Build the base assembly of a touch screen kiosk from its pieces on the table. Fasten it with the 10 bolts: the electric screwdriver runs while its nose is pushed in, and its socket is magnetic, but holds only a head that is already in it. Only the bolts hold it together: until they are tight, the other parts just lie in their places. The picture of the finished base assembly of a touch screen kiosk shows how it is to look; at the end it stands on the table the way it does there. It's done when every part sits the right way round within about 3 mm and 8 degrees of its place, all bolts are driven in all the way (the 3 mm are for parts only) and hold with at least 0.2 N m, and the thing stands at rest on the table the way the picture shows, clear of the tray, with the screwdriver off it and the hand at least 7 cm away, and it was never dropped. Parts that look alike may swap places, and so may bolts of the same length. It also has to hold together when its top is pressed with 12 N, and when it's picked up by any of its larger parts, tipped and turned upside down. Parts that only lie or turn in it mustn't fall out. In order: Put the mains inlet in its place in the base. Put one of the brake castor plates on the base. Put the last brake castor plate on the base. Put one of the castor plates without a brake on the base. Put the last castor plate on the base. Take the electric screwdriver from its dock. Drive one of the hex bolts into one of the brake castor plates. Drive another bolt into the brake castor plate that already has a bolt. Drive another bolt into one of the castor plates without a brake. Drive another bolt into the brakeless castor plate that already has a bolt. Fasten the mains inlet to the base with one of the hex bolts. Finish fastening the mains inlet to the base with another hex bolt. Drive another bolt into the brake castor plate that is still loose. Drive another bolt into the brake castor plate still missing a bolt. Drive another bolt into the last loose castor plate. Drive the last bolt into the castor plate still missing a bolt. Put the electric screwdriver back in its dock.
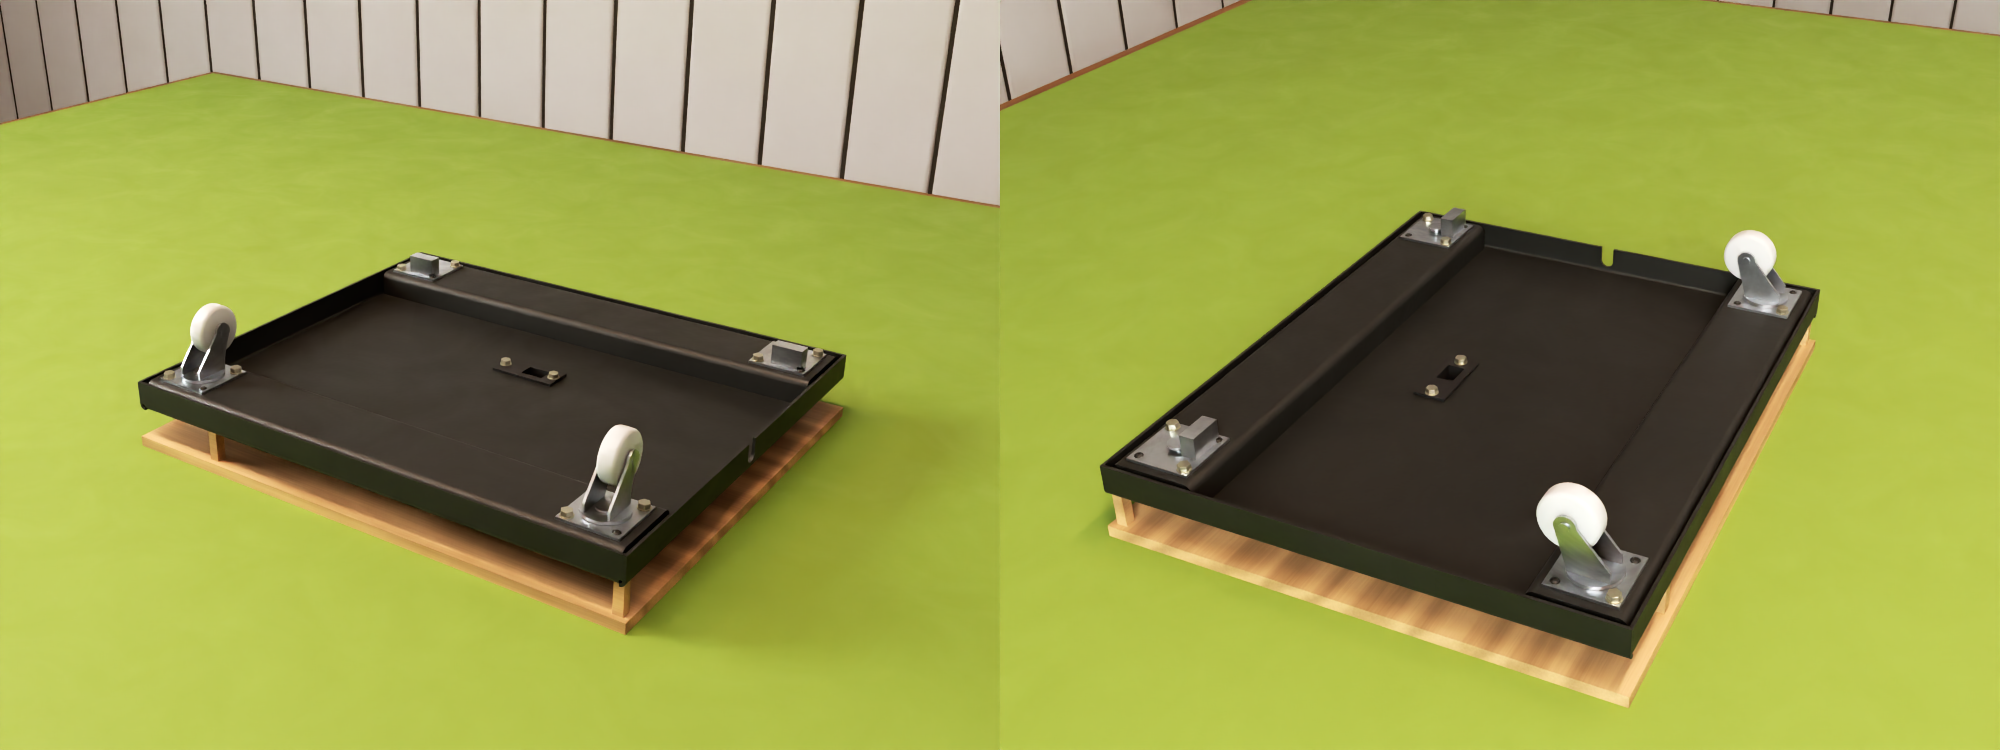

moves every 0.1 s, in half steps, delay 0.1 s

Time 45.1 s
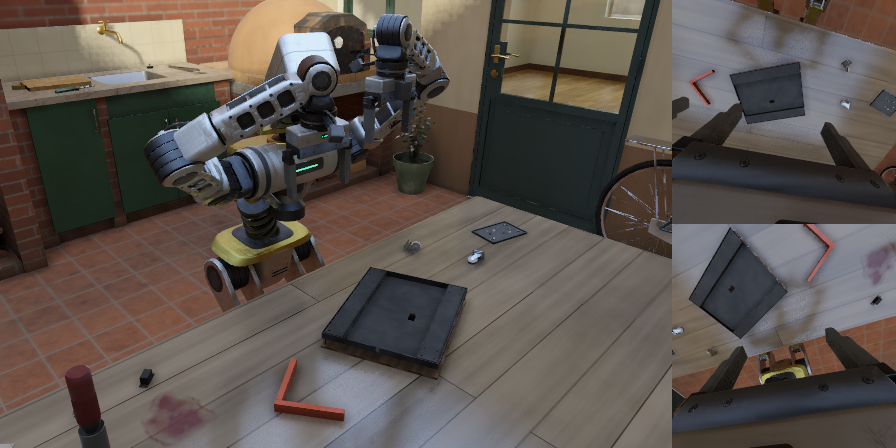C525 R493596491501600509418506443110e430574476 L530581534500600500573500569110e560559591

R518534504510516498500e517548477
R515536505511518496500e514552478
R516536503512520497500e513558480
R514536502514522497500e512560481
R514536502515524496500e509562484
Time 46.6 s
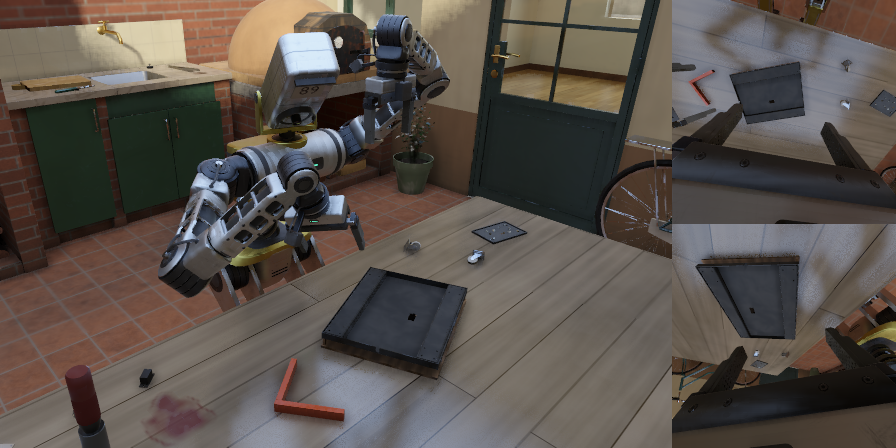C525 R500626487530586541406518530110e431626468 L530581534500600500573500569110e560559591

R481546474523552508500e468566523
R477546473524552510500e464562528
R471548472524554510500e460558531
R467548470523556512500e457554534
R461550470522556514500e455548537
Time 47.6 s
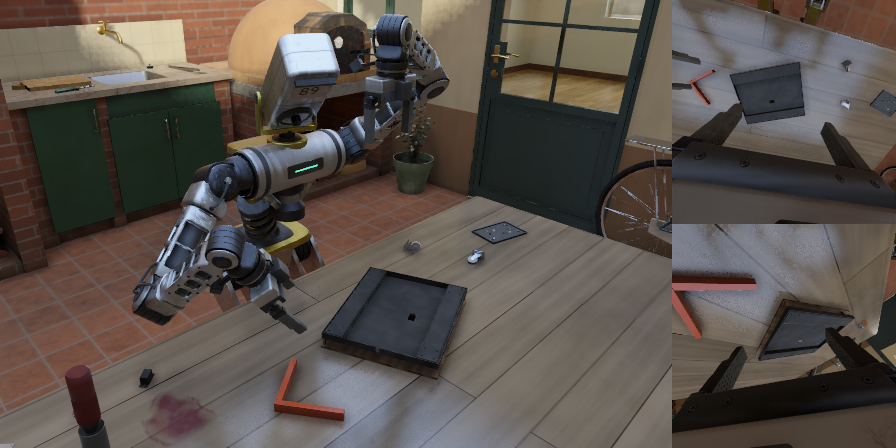C525 R480652472553579531481475595110e409655485 L530581534500600500573500569110e560560590

R431542472515556520500
R430538476514554519500
R426536479514554519500
R426532481511552520500e453500543
R425526483508552521500e452492540
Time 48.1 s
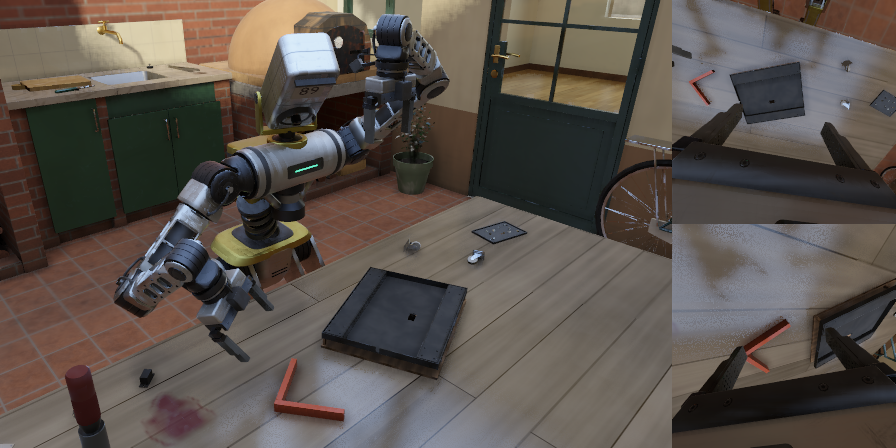C525 R463661466551584516531464588110e394659498 L530581534500600500573500569110e560559590

R424520484506550520500e453488538
R423518486505548519500e455486537
R424514489503546519500e459484534
R428508490501542518500e462480532
R430504491501540518500e464476528
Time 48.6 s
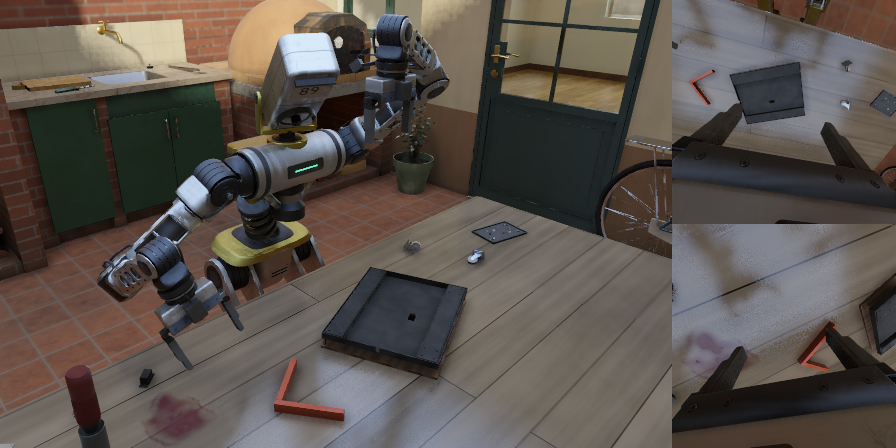C525 R440667461538593498576470558110e382656508 L530581534500600500573500569110e560560590

R433500493499538517500e467474527
R438496493497536516500e470476524
R441494494497534516500e473474521
R447492497496532514500e476474520
R451490496494528513500e479476519
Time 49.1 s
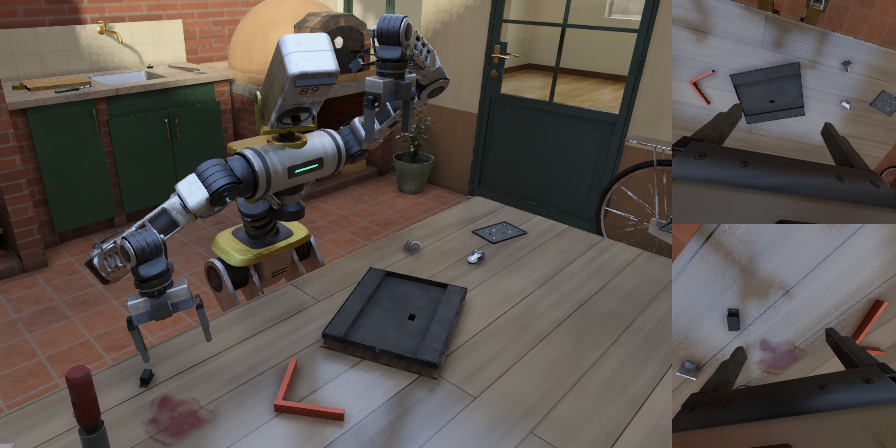C525 R423666460521597486595484528110e373649516 L530581534500600500573500569110e560559590

R456488496495524511500e480478515
R458488497495522511500e483478514
R464488497495520511500e485478513
R470490498496518509500e487480510
R475490498495516507500
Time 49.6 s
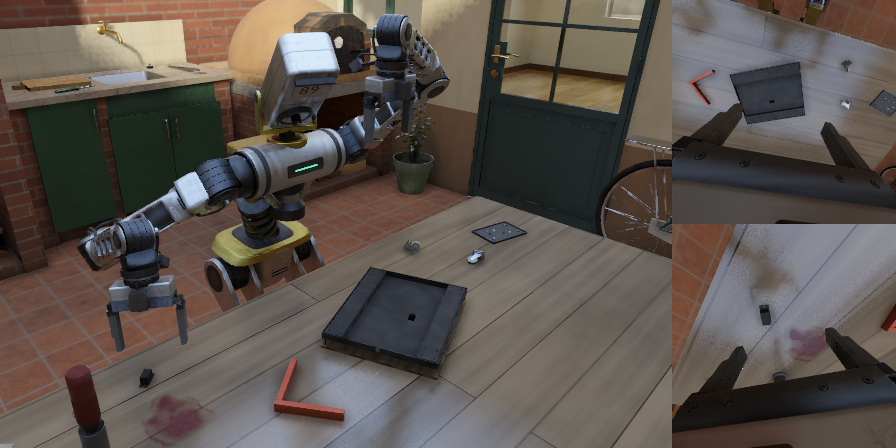C525 R412663459507597478600495507110e368643520 L530581534500600500573500569110e560559591

R477490499495512507500e491486507
R481492498498510506500
R487494499498508504500
R490494498497506503500e496490505
R494496499
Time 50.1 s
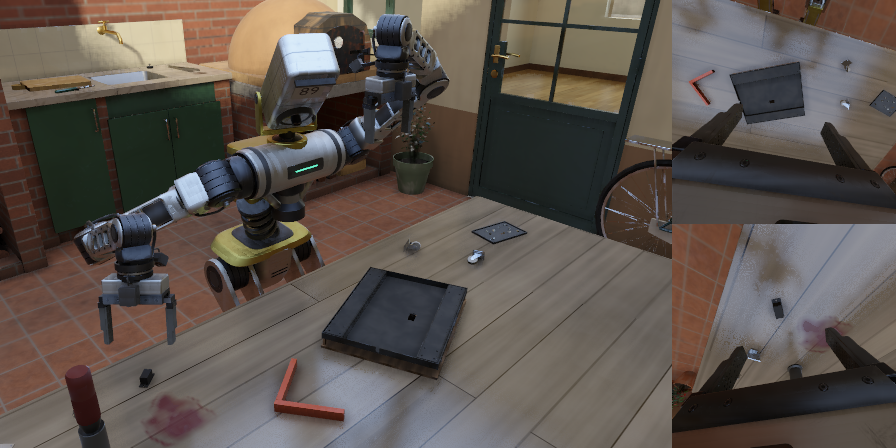C525 R407661458500597475600499497110e366641522 L530581534500600500573500569110e560560590

hold
hold
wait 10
R500508500500500500460
R499522502502500501460
R499538502502500501460
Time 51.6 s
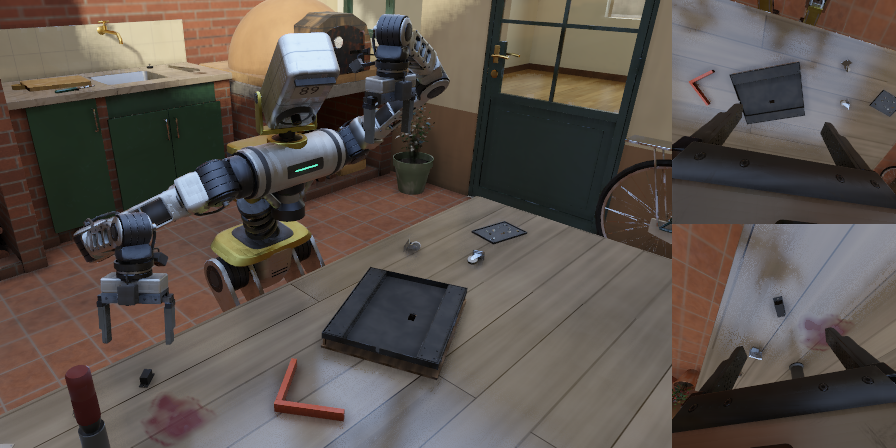C525 R407661458499597474600500496105e366640523 L530581534500600500573500569110e560559591

R499548502500502500460
R499546502500502500466
R500536500
R500522500
hold
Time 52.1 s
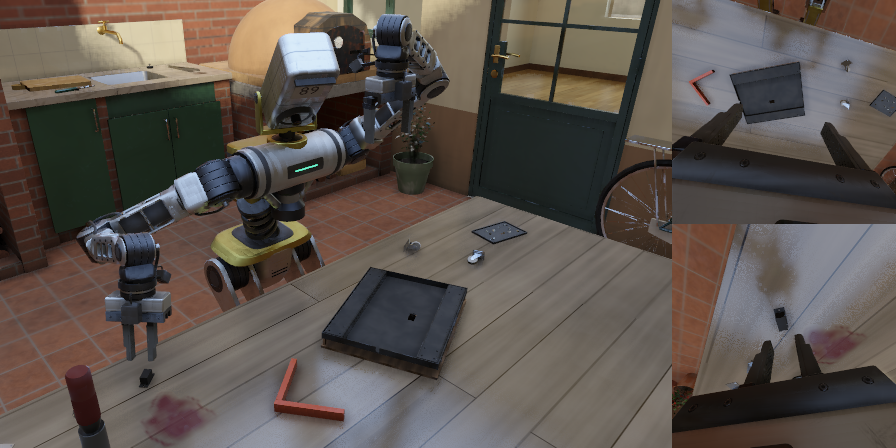C525 R406671459499597475600500496031e366642527 L530581534500600500573500569110e560559591

R500502500
hold
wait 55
R500502500
R502512501
R501524503
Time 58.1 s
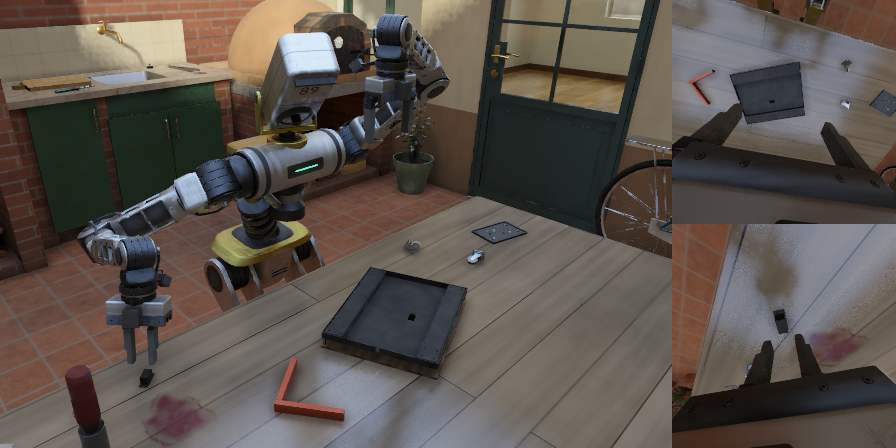C525 R406673458499597475600500496031e366642527 L530581534500600500573500569110e560559591

R498532504
R498536504498500499500e505516518
R499530502e510524513
R503522499
R501516498e507514503
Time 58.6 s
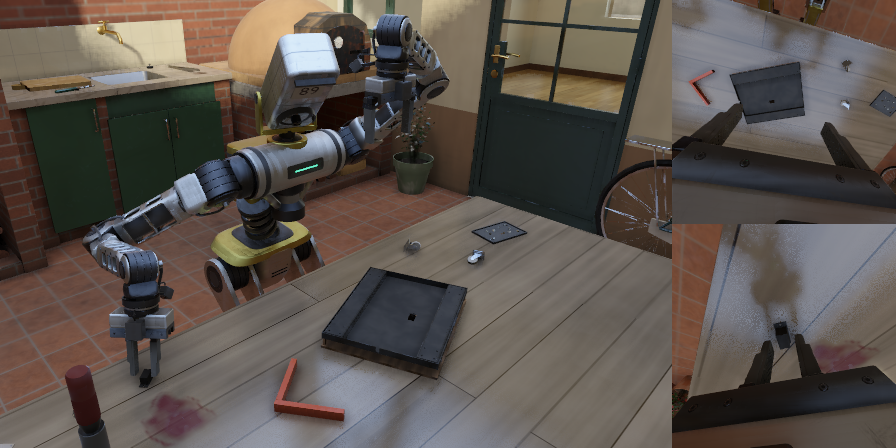C525 R406682459499597474600500496031e367645531 L530581534500600500573500569110e560560590

R500512500500500500469
R500506500
hold
hold
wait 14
L499504497499498502500
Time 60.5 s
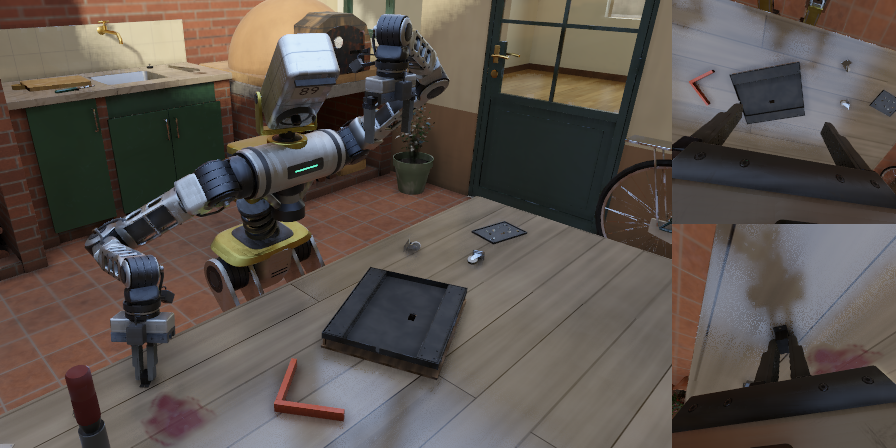C525 R407684459499597474600500496014e368647531 L530581534500600500573500569110e560560590

L498514495498494510500
L495526491498488521500
L492538488498482530500
L489546486498474539500
L481550488499466548500
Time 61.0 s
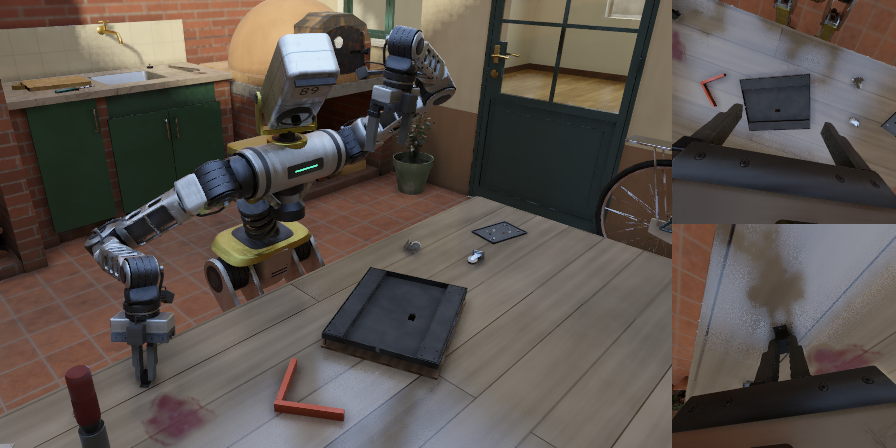C525 R407684459499597474600500496014e368647531 L528588532483598498564513576110e564564591

L476552490504458556500e559570524
L473552493511452564500
L472548494517446571500e558590538
L473540497526440575500
L478530501536436579500e542598560
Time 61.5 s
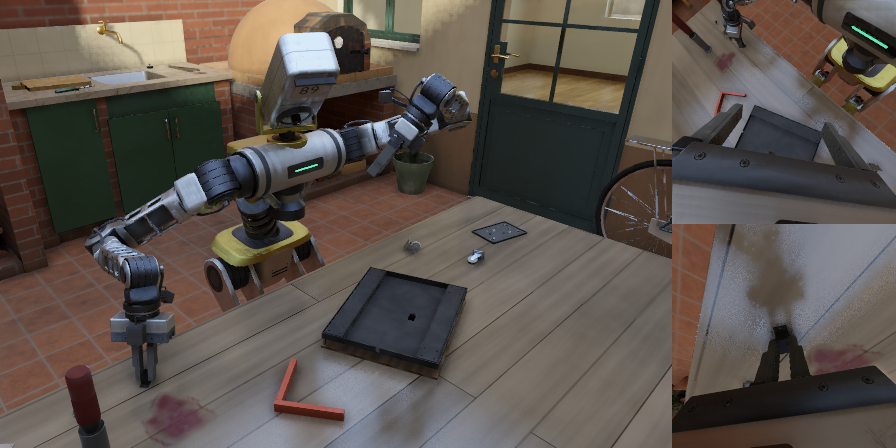C525 R407684459499597474600500496014e368647531 L522601530435575487511527596110e580583599

L484524502545436583500
L493520501552436586500e525594574
Re500496500 L504518500557438584500
L513520501558442582500
L520524500560446578500e494562580
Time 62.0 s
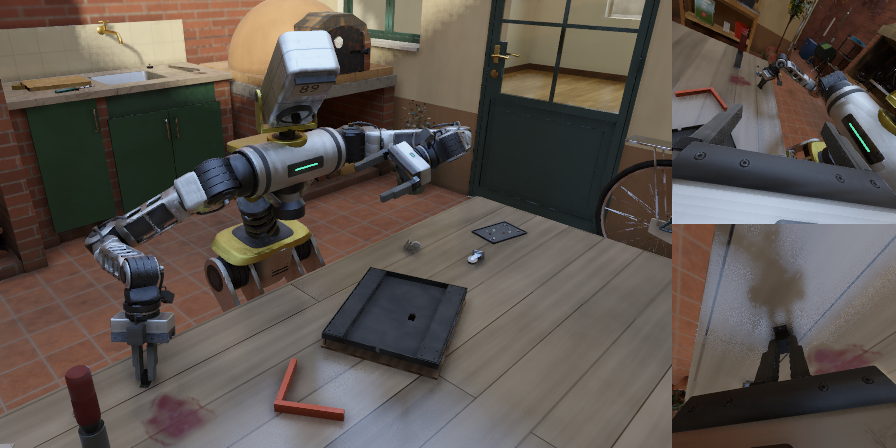C525 R407684459499597474600500496014e368646532 L520608530411524461455465582110e587607617

L524524500558452573500
L527530503554458567500e485536570
L527532503551464559500
L524530504543470551500
L520528504534474541500e483514543
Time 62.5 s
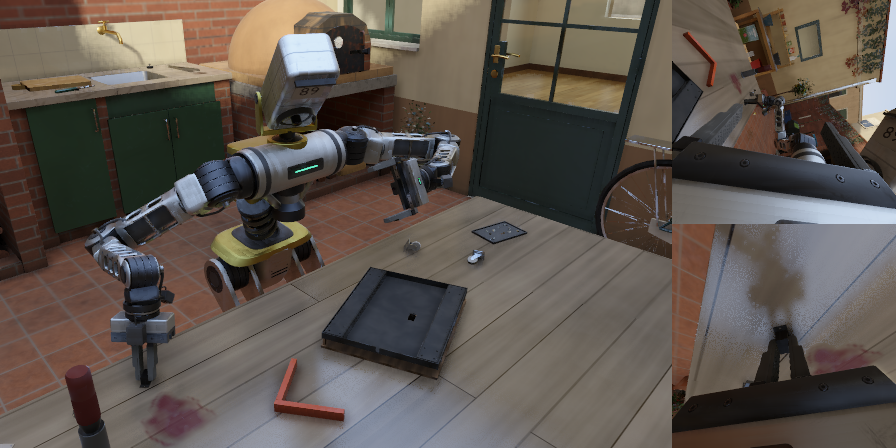C525 R407684459499597474600500496014e368647531 L526615531427499431472409531110e584619637

Re502500501 L515524505525480528500
L509516504514488517500
L504508502507496509500
hold
hold
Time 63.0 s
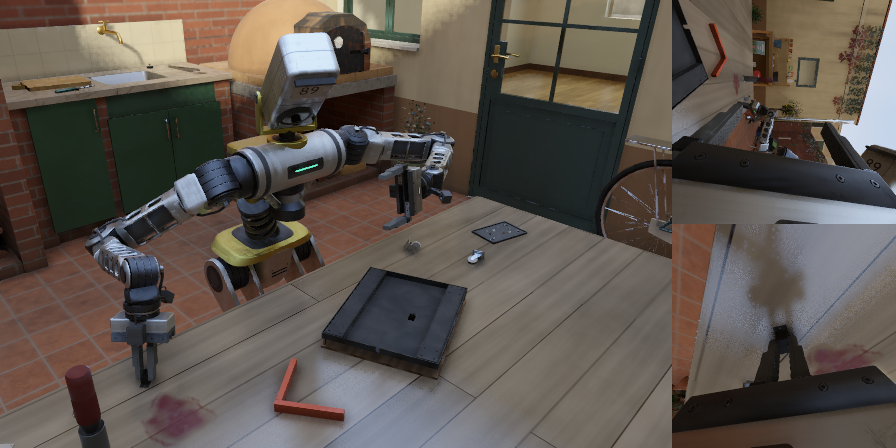C525 R407684459499597474600500496014e368647531 L529619532437497422489401512110e582622644

hold
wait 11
L500500500500500500468
R500492500 L502510501
R501478498 L501526503501500498460
R517466501503498497500 L503542503501500498468
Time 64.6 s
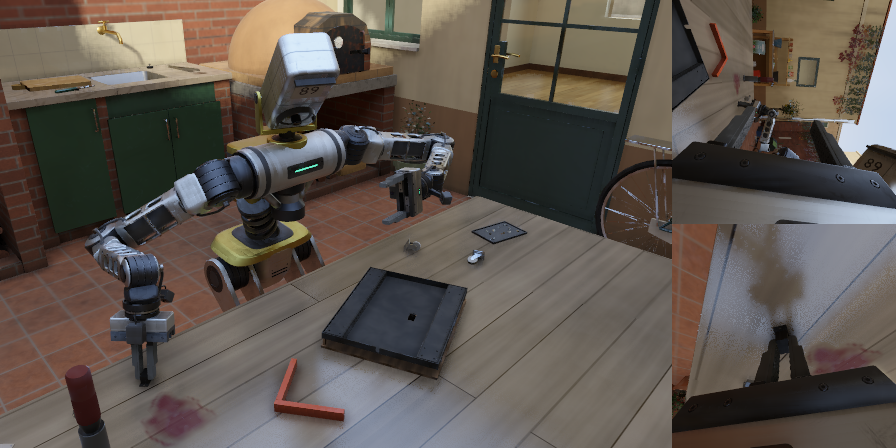C525 R407683459499597474600500496014e368647531 L529621532437497423488401513063e582622644

R543458506508492492500 L506556507500500500474
R572460510511488485500 L507560505
R594470515516484479500 L505554504
R606478518517482475500 L503544503
R609480521518480473500 L503532503
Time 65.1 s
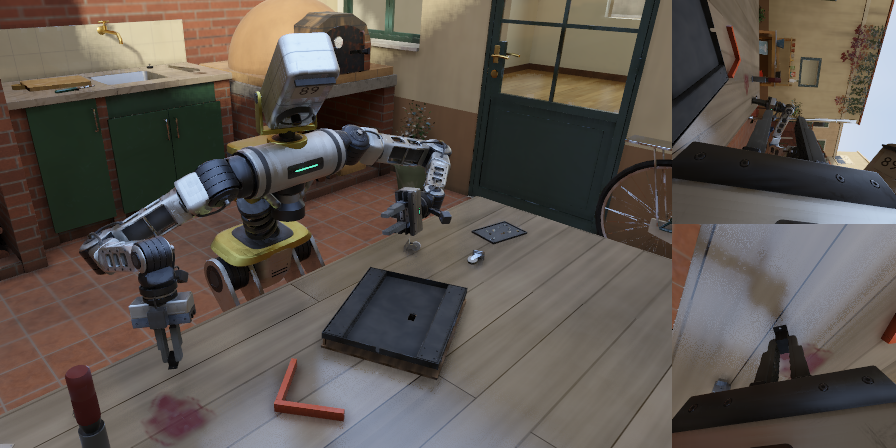C525 R424673461513598484599488505014e369645521 L531635533437498423488402513032e580628646

R610478524518480473500 L503520503
R609476525517480470500
R605474528518480469500e516480453 L500502500
R604474532516480468500
R604474537516482468500
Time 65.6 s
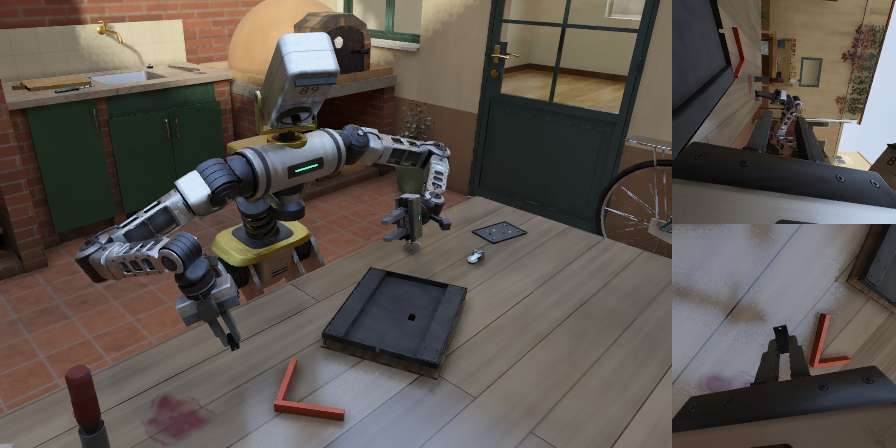C525 R452667468539592505590461519014e374641505 L531638533437498423488402513032e579630646

R602472540517482466500
R599470543516480463500
R597470549514480463500
R597470553514482463500
R598470556515482461500
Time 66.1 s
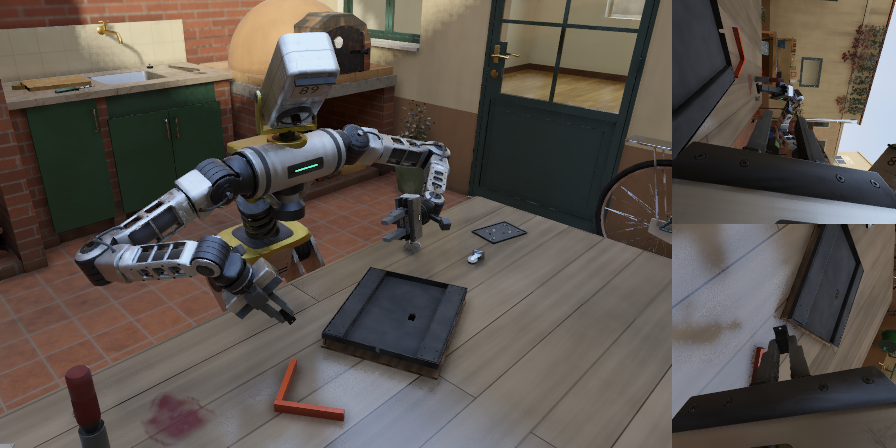C525 R479659481562574526570433526014e380636494 L531638533437498423488402513032e579630646

R596468559514482458500
R592466564514484458500
R589466567514484458500
R585466570514484458500
R579464574512486457500
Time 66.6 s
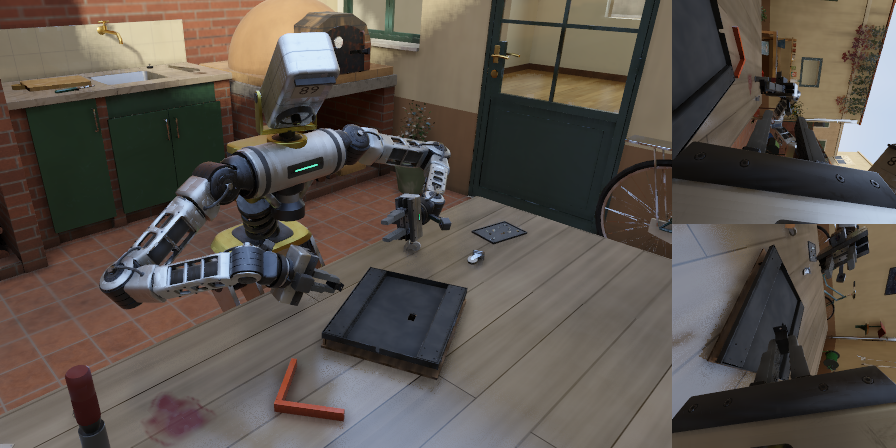C525 R503650497578544545537410524014e392647489 L531638533437498423488402513032e579630646

R573462578512488457500
R567462581512490457500
R560464583511490459500
R549470574509492465500
R537478555507494473500
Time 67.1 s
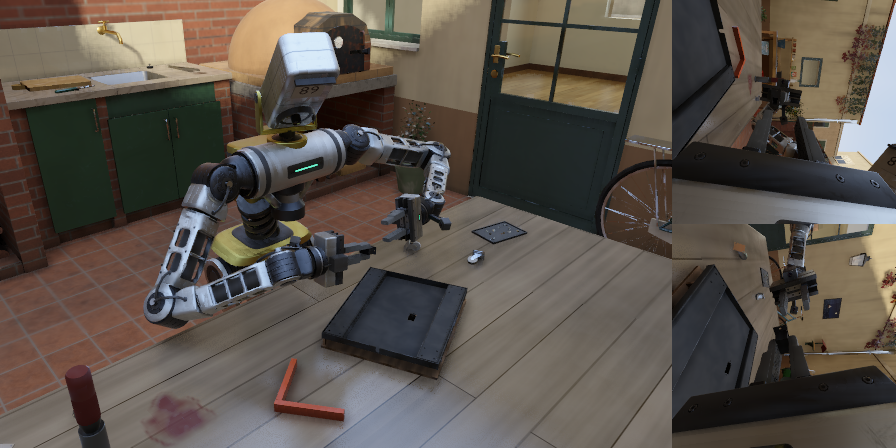C525 R520642517582511556502401517014e410666496 L531638533437498423488402513032e579630646

R522488534505498483500e531530529
hold
hold
R499500497500500500500
hold
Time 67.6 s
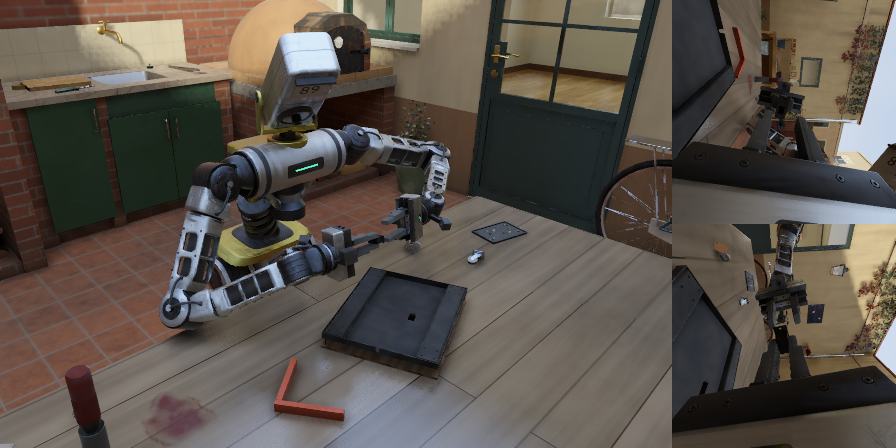C525 R525639524581499558489402514014e416671501 L531638534437498422488402513032e579630646

hold
hold
L499498497
hold
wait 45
Re488480477
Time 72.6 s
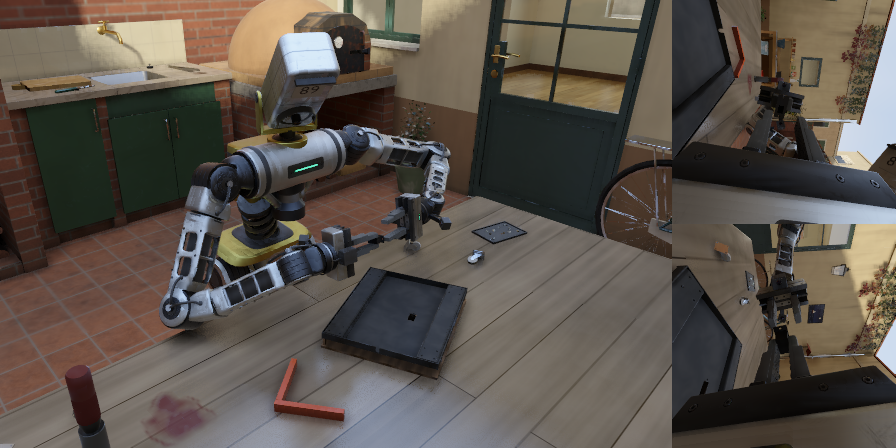C525 R525639524581499558489402514014e416672501 L531638534437498423488402513032e579630646

Re475452448
R500500500e470434434
Re476430439
Re481434448
Re489438456
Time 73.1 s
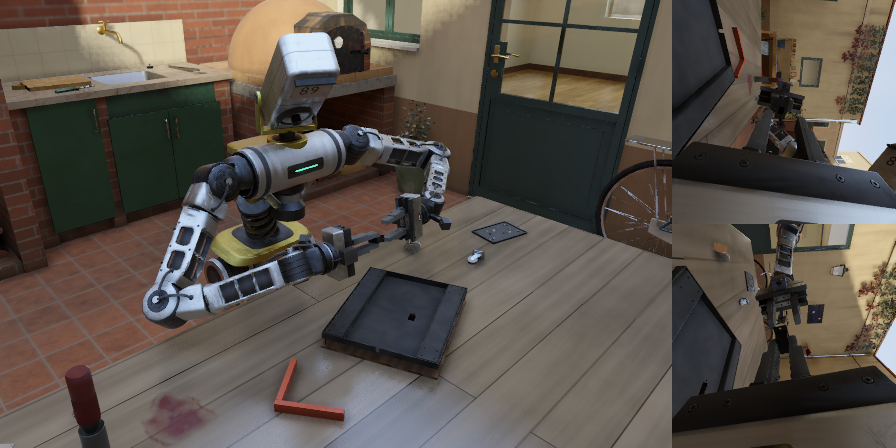C525 R525638524581499558489402514014e411659488 L531638533437498423488402513032e579630646

Re493444462
Re496448468
Re499454473
Re501458477
Re502460479
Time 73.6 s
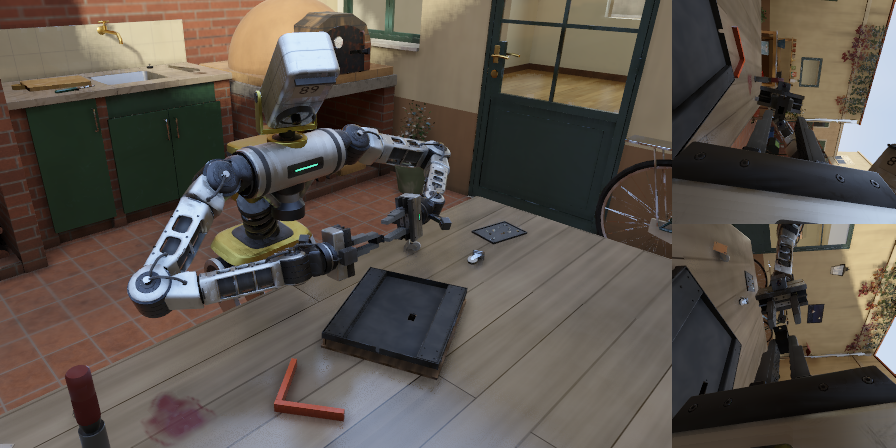C525 R525638524581499558489402514014e410644478 L531638533437498423488402513032e579630646

Re504462482
Re503466484
Re504468486
Re506468487
Re506468487
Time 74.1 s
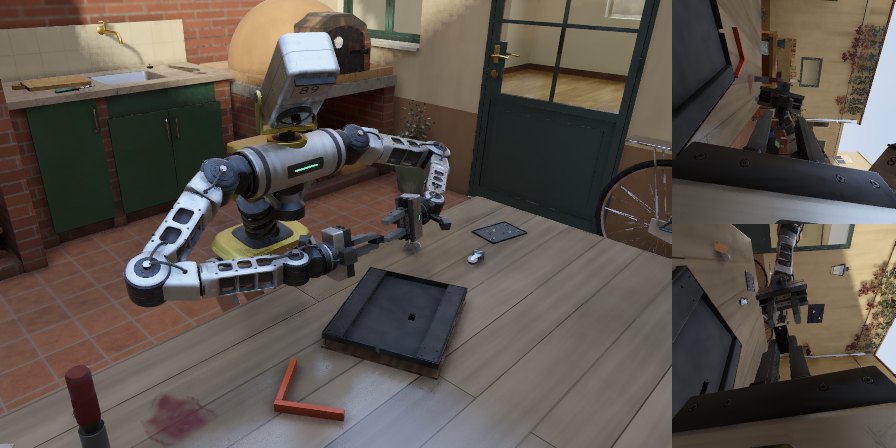C525 R525639524581499558489402514014e411635474 L531638533437498423488402513032e579630646

R499502497
hold
hold
hold
hold
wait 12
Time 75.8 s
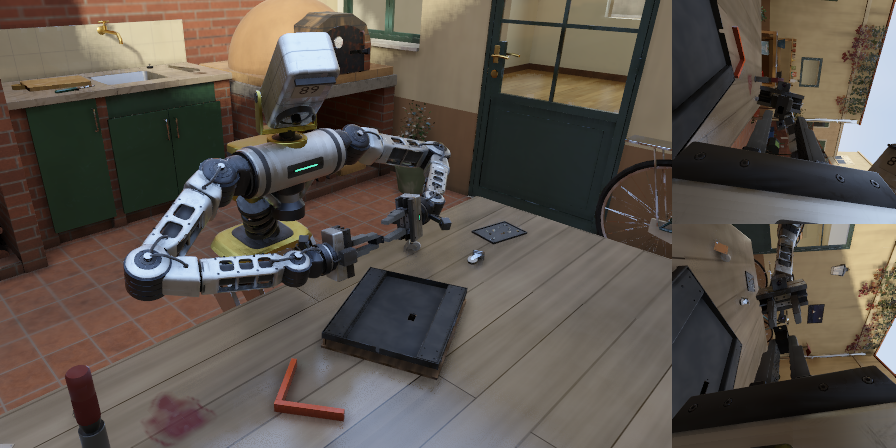C525 R525639524581499558489402514014e411631472 L531638533437498423488402513032e579630646

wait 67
L496502494
L490504487
L486504481497502501500
L484502478
L483502479497500501500
L484502482
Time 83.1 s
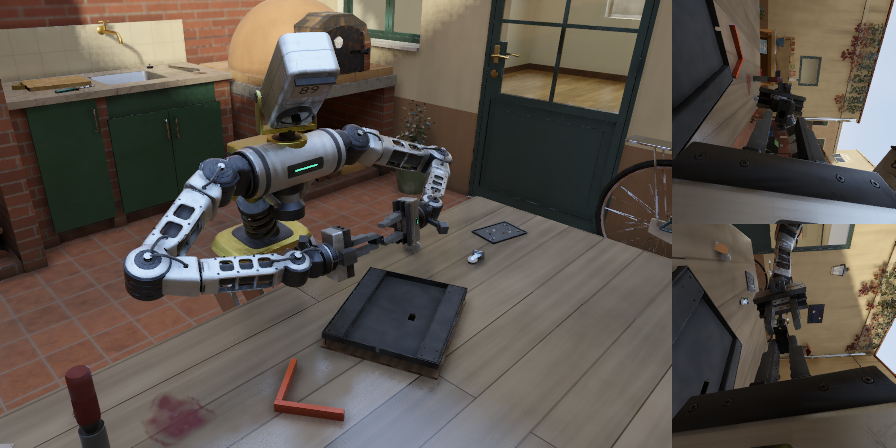C525 R525639524581499558489402514014e411631472 L528639530436496423489402514032e580633642

L489500486
L491500490
L492500492
L494500493500500500468
hold
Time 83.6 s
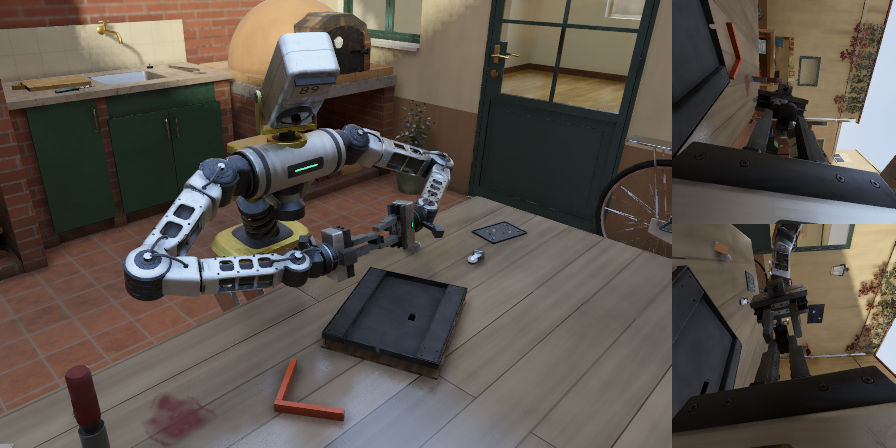C525 R525639524581499558489402514014e411631472 L525639526436496423489402514032e580635637

L499500497
hold
hold
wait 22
R501500503500500500516
hold
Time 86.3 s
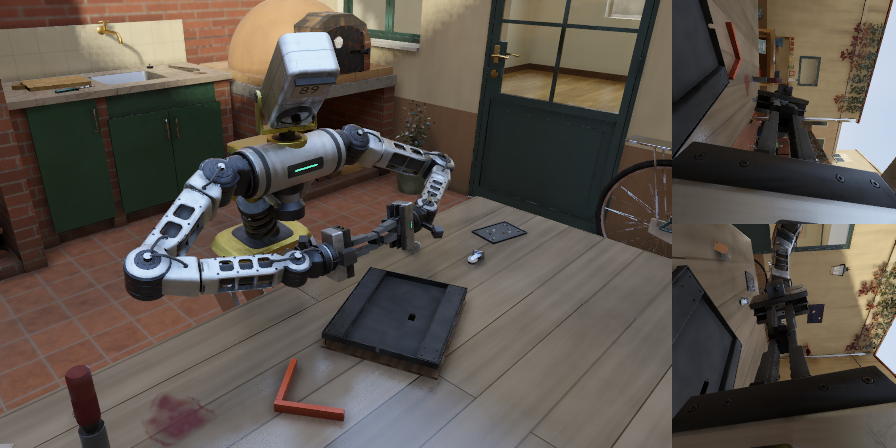C525 R525639524581499558489402514020e411631472 L525639526436496423489402514016e580635637

hold
hold
R493500495
R483500488
R472500479
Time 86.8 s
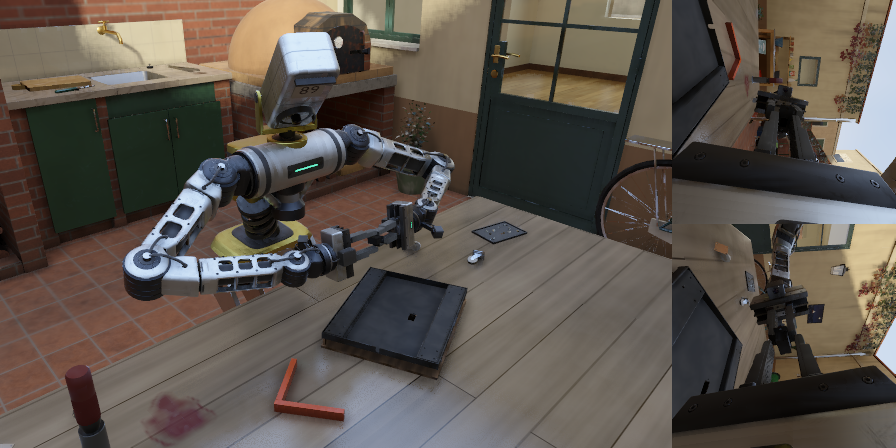C525 R524639523581499558489402514030e411630472 L525639525436496423489402514016e580635637

R461500470
R450498461e445468515
R443498451
R445498450 L508502492504500500500
R457500459 L521506476514500502500
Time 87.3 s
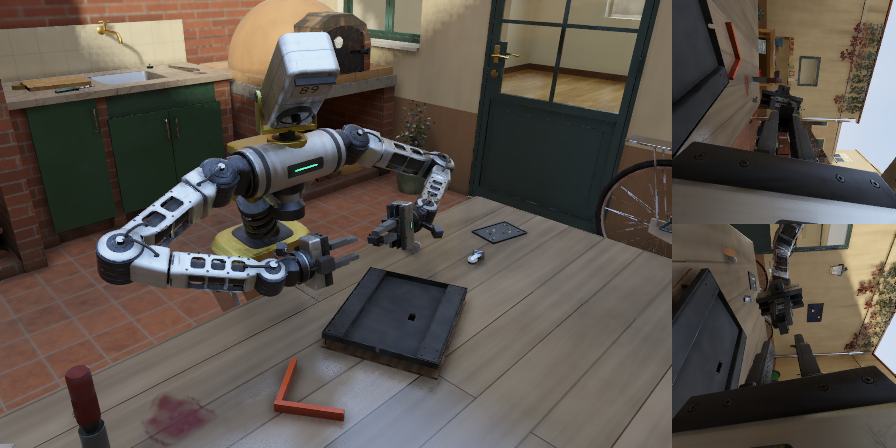C525 R513639515581499558489402514030e398624476 L525639525436496423489402514016e580635637

R474502475 L538512458528498506500
R490502489 L555520439540498509500
L563524425548496510500
L567524420554492511500
L567526420561488511500
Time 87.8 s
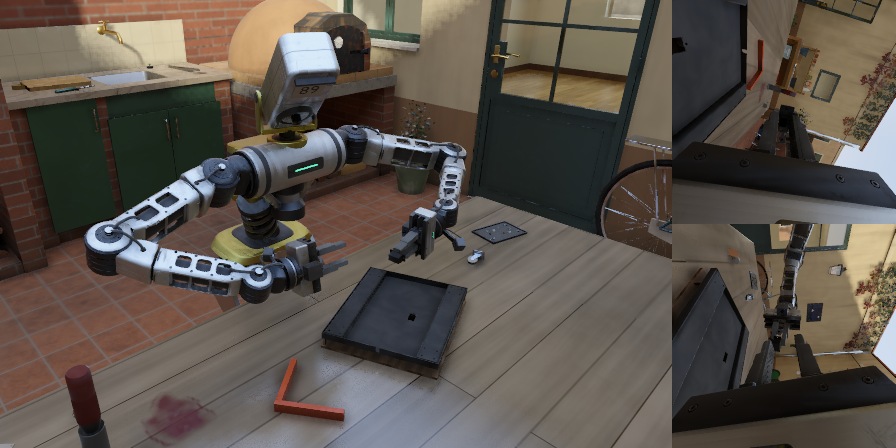C525 R506639508581499558489402514030e392621479 L537644510437517424496402481016e586624624

L567532420567484512500
L562536427570476511500
L556536437571470511500
L546536450570466509500e453410397
L536536461569462506500
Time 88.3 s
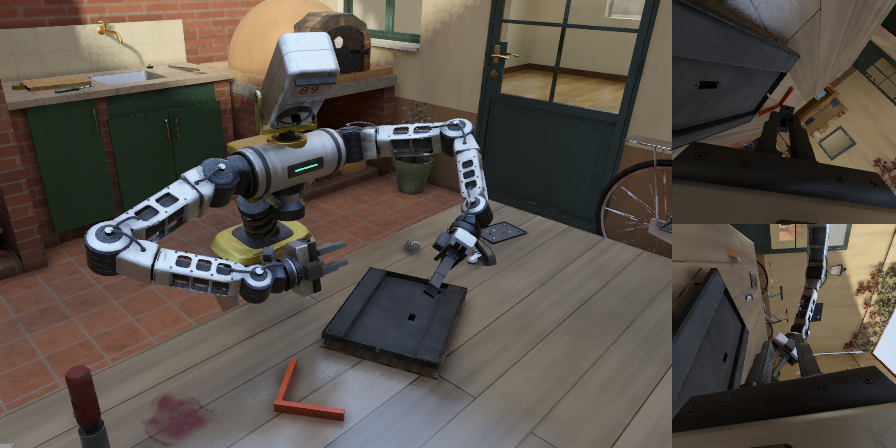C525 R506639509581499558489402514030e392621479 L553652493445551434513427433016e584600597

L526536474566456503500e446450418
L515536487564452499500e453474434
L500536500561448496500e455480443
L489534510559446495500e454480450
L478532525556444492500e456482455
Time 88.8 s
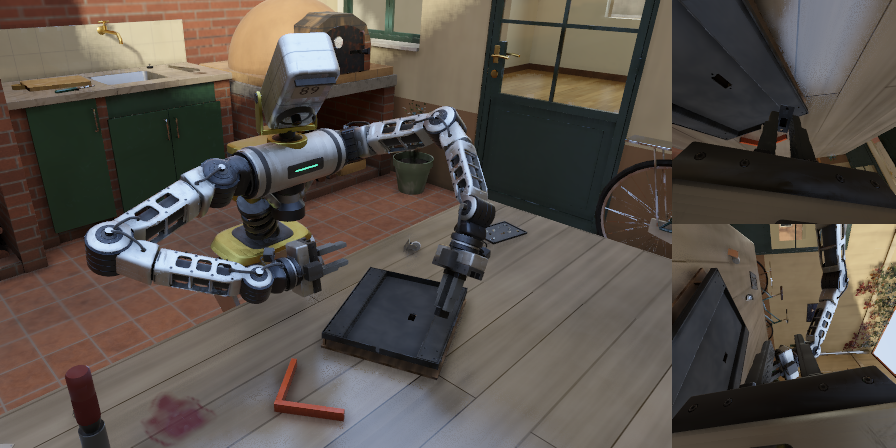C525 R506639509581499558489402514030e392621479 L558662487469587461552481417016e570587576

L468534538551440487500e458482462
L459530545545442482500e459482469
L455524548538448482500
L459518545531458485500
L469514537523468488500
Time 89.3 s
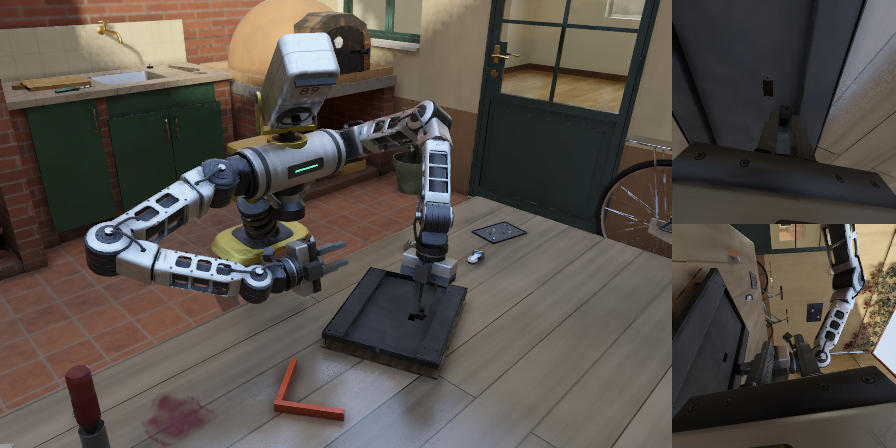C525 R506639509581499558489402514030e392621479 L548670498495600492586501449016e558581566

L482508522512480492500
L493502510505492498500
hold
hold
hold
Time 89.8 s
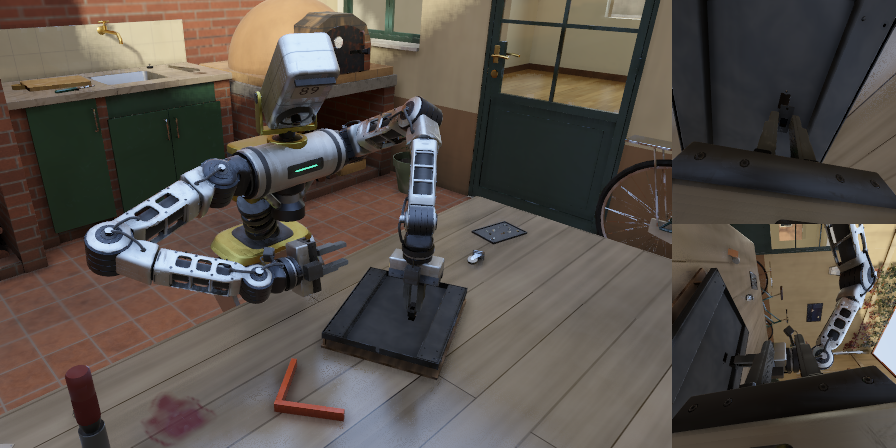C525 R506639509581499558489402514030e392621479 L545671502499600500592501460016e552578563

L498500499
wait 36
L500504504493500495500
L500506509484498491500
L501508513481498489500
L503510512482500490500e471462507
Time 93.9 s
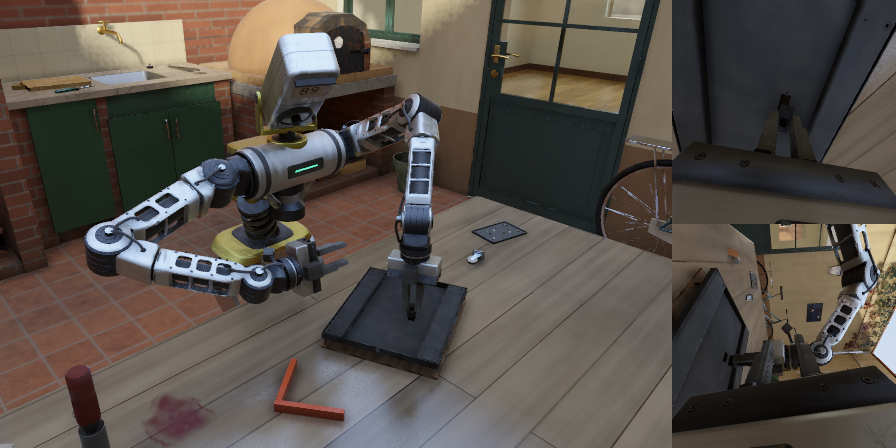C525 R506639509581499558489402514030e392621479 L545672503503600495592495460016e551575564

L503506508488502493500
hold
hold
hold
hold
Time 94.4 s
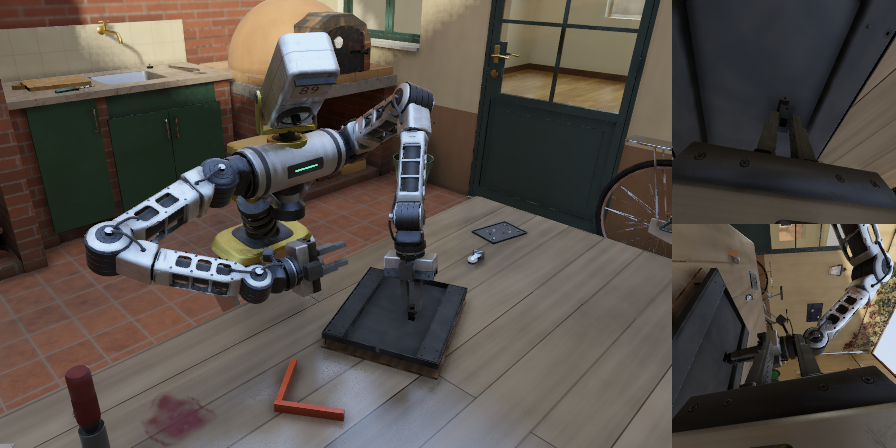C525 R506639509581499558489402514030e392621479 L545673505508599485591487461016e546570565

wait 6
L500496500
L500492500
L498490499
L500490500
hold
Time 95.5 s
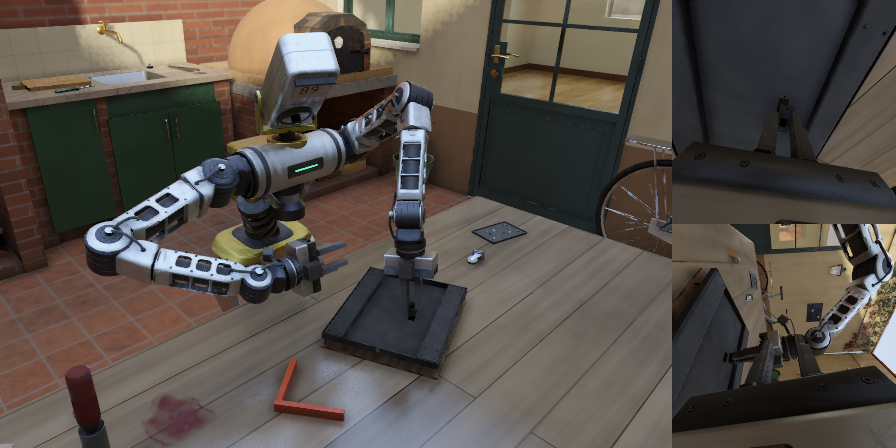C525 R506639509581499558489402514030e392621479 L545672505508599485591487461016e546569565

hold
hold
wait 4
L500502500501500503500
L500504500506500511500
L500506500512502523500
